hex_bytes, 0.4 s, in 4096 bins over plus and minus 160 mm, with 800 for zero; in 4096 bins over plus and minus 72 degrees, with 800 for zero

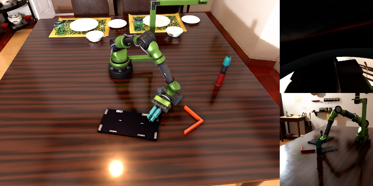R 58 836 660, -60 34 -72, 77 0 -64, 13. Camera 865, 0 70 71, 100 0 0

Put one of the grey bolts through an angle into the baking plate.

82F801813800800800DC9
